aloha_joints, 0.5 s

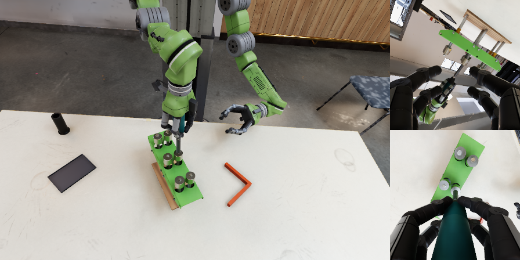R joints -20 42 24 44 124 142 -3, 629 2 1059, 1 -1 -100, -84 54 -1, 6, tips 19 -11 145, 18 12 145, -18 12 145, -18 -11 145. L joints 39 -7 23 49 128 -122 -133, 457 186 917, 50 -87 0, 75 43 -50, 42, tips 18 29 147, 18 -29 147, -18 -29 146, -18 29 147. Torso joints 811. Base. Camera 1100 26 1591, -66 4 -75, -2 100 7
[0.686, -0.122, 0.407, 0.854, 2.235, -2.129, -2.322, 0.33, 0.018, 0.029, 0.147, 0.018, -0.029, 0.147, -0.018, -0.029, 0.146, -0.018, 0.029, 0.147, -0.352, 0.734, 0.423, 0.772, 2.168, 2.475, -0.047, 0.05, 0.019, -0.011, 0.145, 0.018, 0.012, 0.145, -0.018, 0.012, 0.145, -0.018, -0.011, 0.145, 0.811, 0.000, 0.000, 0.000]

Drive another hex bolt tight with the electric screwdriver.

[0.684, -0.118, 0.406, 0.851, 2.233, -2.126, -2.323, 0.33, 0.018, 0.028, 0.147, 0.018, -0.029, 0.147, -0.018, -0.029, 0.146, -0.018, 0.030, 0.147, -0.352, 0.746, 0.392, 0.769, 2.188, 2.445, -0.024, 0.00, 0.016, 0.009, 0.135, 0.025, -0.016, 0.129, -0.011, -0.014, 0.131, -0.011, 0.015, 0.130, 0.810, 0.000, 0.000, 0.000]
